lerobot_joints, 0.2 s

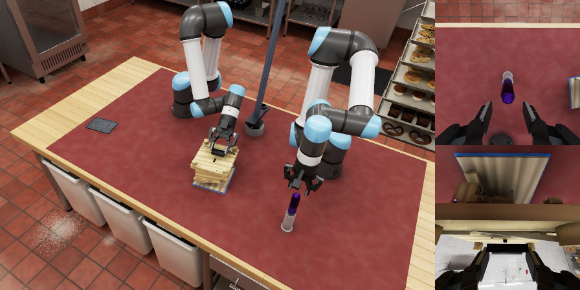R joints 54 16 138 200 124 -152, 357 -11 156, 80 16 -58, -20 98 -1, 58. L joints -14 -13 114 101 90 -13, 468 383 265, 1 0 -100, 0 -100 0, 50. Camera 1221 484 1143, -62 -36 -70, -52 86 2
{"right_j1.pos": 54.0, "right_j2.pos": 15.5, "right_j3.pos": 137.7, "right_j4.pos": 199.6, "right_j5.pos": 123.6, "right_j6.pos": -152.3, "right_grip.pos": 68, "left_j1.pos": -13.7, "left_j2.pos": -13.4, "left_j3.pos": 113.9, "left_j4.pos": 100.7, "left_j5.pos": 89.9, "left_j6.pos": -13.4, "left_grip.pos": 59}

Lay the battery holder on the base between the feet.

{"right_j1.pos": 53.7, "right_j2.pos": 16.6, "right_j3.pos": 138.2, "right_j4.pos": 201.4, "right_j5.pos": 123.5, "right_j6.pos": -151.8, "right_grip.pos": 53, "left_j1.pos": -13.7, "left_j2.pos": -13.4, "left_j3.pos": 114.0, "left_j4.pos": 100.7, "left_j5.pos": 89.8, "left_j6.pos": -13.5, "left_grip.pos": 59}
